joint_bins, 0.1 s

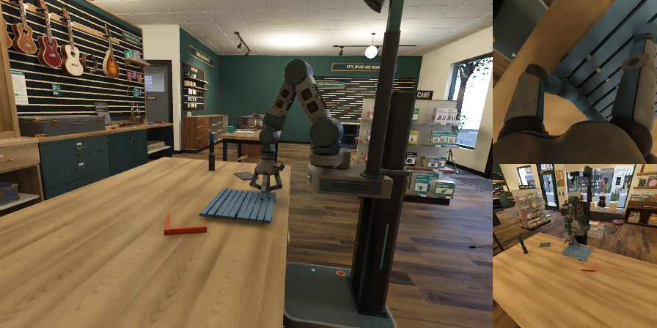R joints -66 86 23 142 -7 18 -17, 360 109 19, 0 13 -99, 100 -3 0, 0, tips 0 -6 127, 119 0 143, 0 7 127, -119 0 143. Torso joints 564. Base. Camera 289 1224 398, 14 -97 -21, -99 -15 4

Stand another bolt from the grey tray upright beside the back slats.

123 133 130 125 128 129 128 0 128 128 128 128 128 128 128 128 128 128 128 128 127 128 128 128
